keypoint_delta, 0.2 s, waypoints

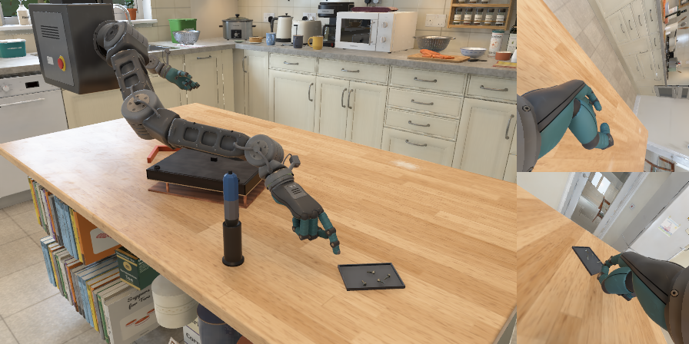R 107 486 772, 12 98 -17, 58 -21 -79, 0, tips 33 78 95, 29 110 121, 6 40 64, -10 38 59. L -284 341 1891, 70 0 -71, -51 -71 -50, 17, tips 17 -25 106, 17 -69 107, 6 -44 74, -10 -40 66. Base. Camera 521, 0 38 92, 100 1 0

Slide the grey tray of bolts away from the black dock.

R502501500t500499501i500500500m500500501r500500501 L500500500503503502498497498t500500500i500500500m500500500r500500500 B500500500
